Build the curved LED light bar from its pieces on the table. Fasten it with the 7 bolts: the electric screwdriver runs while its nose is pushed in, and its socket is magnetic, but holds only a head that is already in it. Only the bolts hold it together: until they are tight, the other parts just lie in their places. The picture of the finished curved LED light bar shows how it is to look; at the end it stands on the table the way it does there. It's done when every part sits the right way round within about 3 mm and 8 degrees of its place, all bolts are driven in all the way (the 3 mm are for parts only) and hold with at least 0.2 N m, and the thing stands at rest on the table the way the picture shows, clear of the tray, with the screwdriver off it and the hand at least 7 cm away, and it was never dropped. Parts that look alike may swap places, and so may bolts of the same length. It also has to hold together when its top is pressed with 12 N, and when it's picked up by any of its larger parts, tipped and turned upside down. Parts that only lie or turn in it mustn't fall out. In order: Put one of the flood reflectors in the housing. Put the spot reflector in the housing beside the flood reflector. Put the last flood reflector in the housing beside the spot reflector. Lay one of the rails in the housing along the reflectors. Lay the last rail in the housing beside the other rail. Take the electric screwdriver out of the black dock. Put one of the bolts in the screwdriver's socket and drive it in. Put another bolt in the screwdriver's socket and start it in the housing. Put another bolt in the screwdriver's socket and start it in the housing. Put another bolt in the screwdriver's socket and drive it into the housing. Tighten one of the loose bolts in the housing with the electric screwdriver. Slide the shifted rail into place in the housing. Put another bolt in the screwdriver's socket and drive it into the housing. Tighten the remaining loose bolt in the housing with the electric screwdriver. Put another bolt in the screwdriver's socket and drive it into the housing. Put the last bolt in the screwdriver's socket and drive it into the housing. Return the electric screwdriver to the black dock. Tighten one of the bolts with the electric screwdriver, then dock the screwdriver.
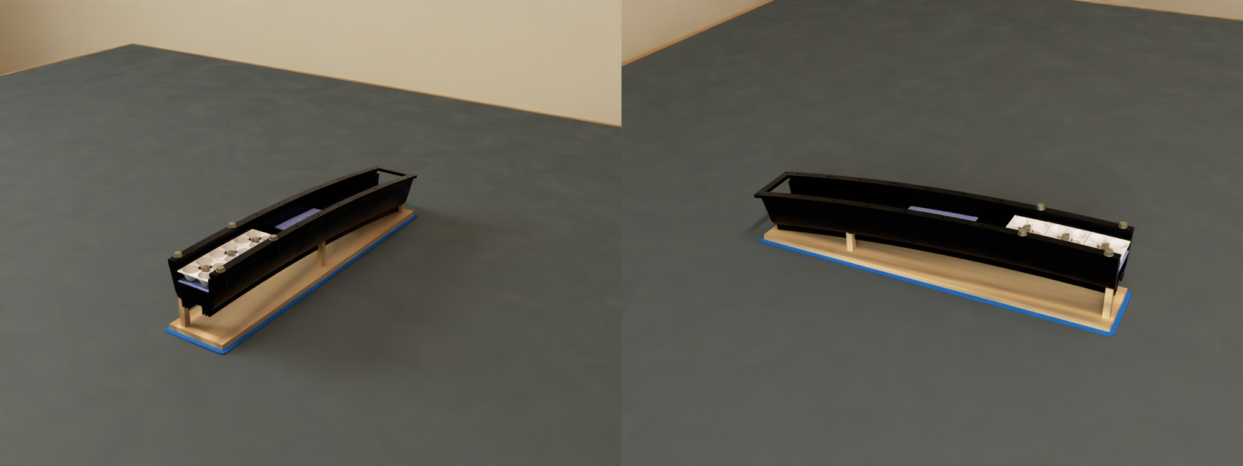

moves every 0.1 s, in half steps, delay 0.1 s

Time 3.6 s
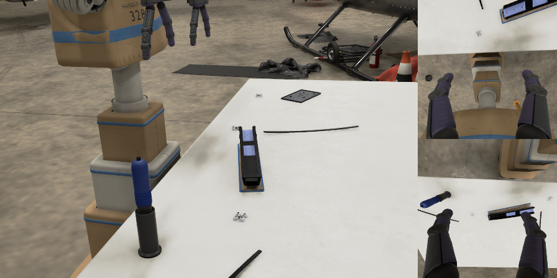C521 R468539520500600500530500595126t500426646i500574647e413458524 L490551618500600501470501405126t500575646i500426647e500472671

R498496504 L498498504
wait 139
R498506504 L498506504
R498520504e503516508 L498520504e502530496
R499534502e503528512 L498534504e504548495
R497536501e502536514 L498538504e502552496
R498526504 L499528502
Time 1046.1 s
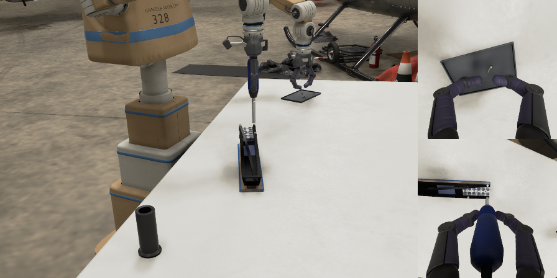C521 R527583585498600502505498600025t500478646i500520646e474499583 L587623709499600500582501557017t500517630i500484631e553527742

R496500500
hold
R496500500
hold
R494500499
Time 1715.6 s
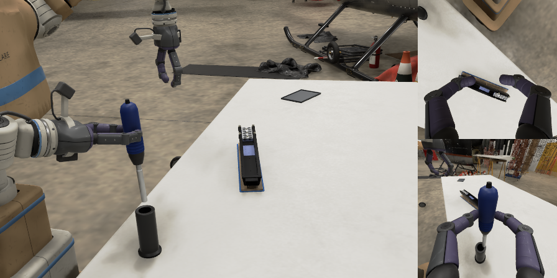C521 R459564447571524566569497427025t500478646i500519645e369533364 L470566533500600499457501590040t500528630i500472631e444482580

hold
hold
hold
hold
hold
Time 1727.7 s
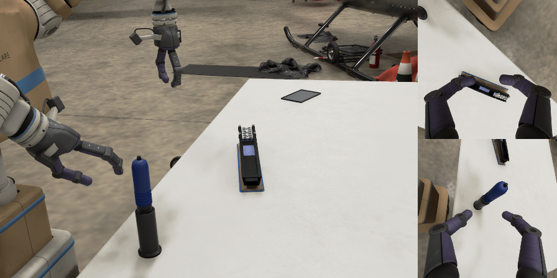C521 R446578438545578543589461476056t500463646i500536646e376515366 L470566533500600499457501590040t500528630i500472631e444482580

R498452499445454519500
R497454501448452523500
R497454501451450526500
R497458503456450529500e554424613
R497462503462452527500e540424619
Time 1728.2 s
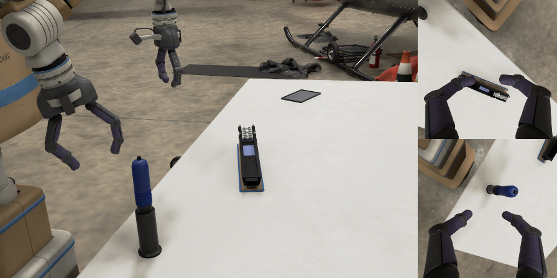C521 R445568436516597517593480530056t500463646i500536646e392493386 L471566533500600499457501590040t500528630i500472631e444482580

R499468502470462522500
R497478501482476516500
R497488501492488507500
hold
hold
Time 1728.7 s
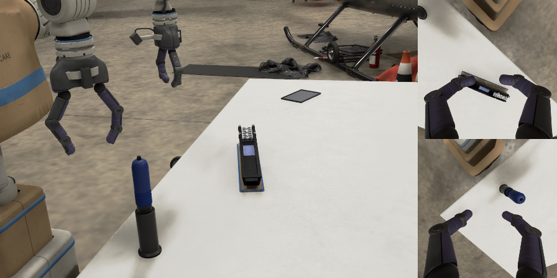C521 R444563437499600501584500554056t500463646i500536646e398481406 L471566533500600499457501590040t500528630i500472631e444482580

hold
hold
hold
hold
hold
R496498498
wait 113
Rt500501500i500499500
R494500475500506500500t500503500i500495500e492492494
R490500440499516502500t500507500i500490499
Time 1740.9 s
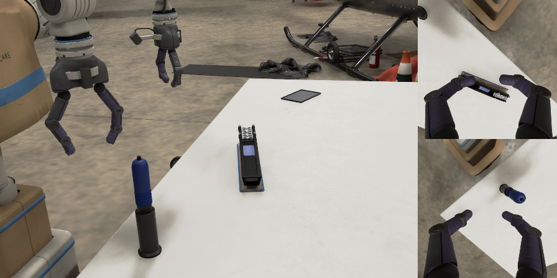C521 R444563435500600501585500553054t500464646i500535646e398480405 L471566534500600499457501590040t500528630i500472631e444482580

R484502418500522500500t500512498i500482496e473496457
R480504409500526500500t500501500i500501500
R480504409498526499500
R481504412497524501500t500496501i500508502
R482504415497524501500
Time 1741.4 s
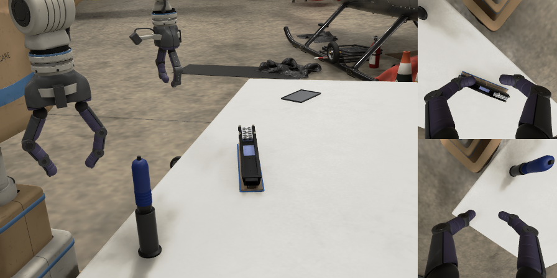C521 R441564415499600501593500536045t500469646i500530646e391480395 L470566533500600499457501590040t500528630i500472631e444482580

R483502416500524500500
R487500437500518500500
R493500473
hold
hold
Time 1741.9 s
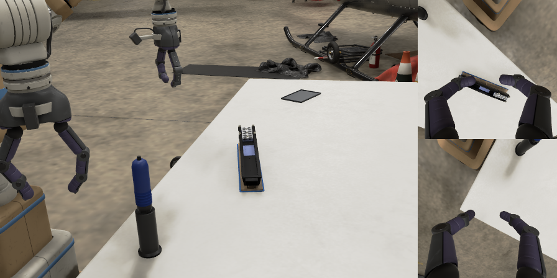C521 R438565400499600501598501522046t500468646i500531646e385483386 L470566533500600499457501590040t500528630i500472631e444482580

hold
hold
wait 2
B500503500
B501511500
B503524500
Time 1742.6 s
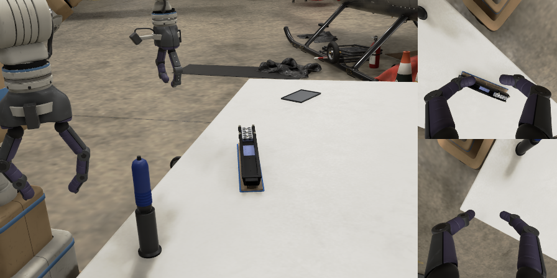C521 R438565400499600501598501522046t500468646i500531646e386483388 L471565534500600499457501590040t500528630i500472631e445482582

B504538501
B505550501
B506558501
B507561501
B507565502
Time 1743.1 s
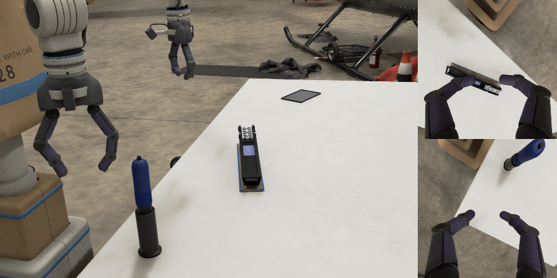C521 R447565420499600500597501522046t500468646i500531646e394483406 L479566553500600499457501590040t500528630i500472631e452482600

B507563502
R497496501 B506557501
B505548501
B504536501
B503523501
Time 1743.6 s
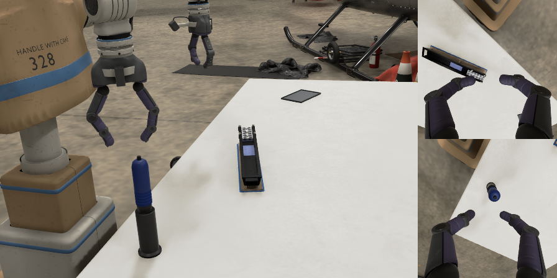C521 R459565448499600500597501523046t500468646i500531646e406483434 L491566582500600499456501590040t500528630i500472631e464482627

hold
hold
hold
hold
hold
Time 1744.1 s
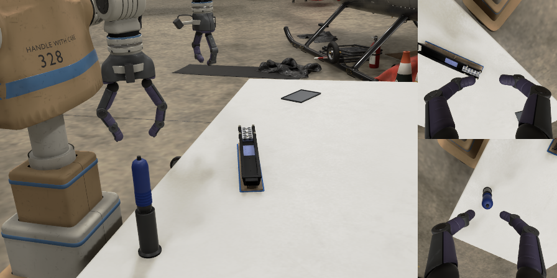C521 R461565452499600501597501523046t500468646i500531646e409483439 L492565586500600499456501590040t500528630i500472631e466482633

hold
hold
hold
hold
hold
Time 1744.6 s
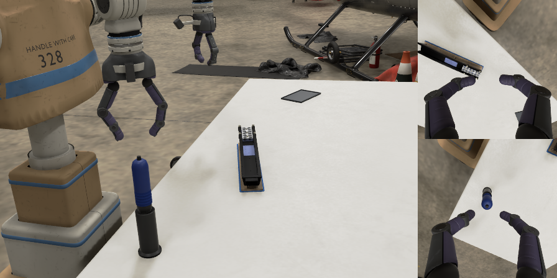C521 R461565453499600500597501523046t500468646i500531646e409483439 L492566586500600499456501590040t500528630i500472631e466482633

hold
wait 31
R497498501500494500500
R497498501500486500500
R497500501500470500500
R498502499500452500500
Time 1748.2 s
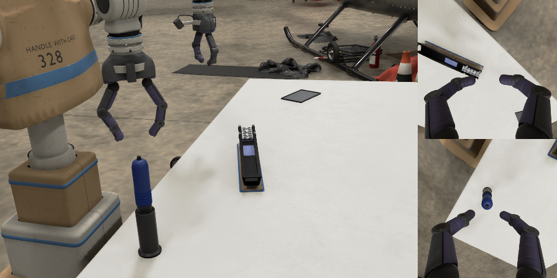C521 R461565453499600500594501533046t500468646i500531646e409483439 L492566586500600499456501590040t500528630i500472631e466482633

R496504498500434500500
R496504498501426498500
R496506500501422498500
R497506501500422500500
R497510501500430500500
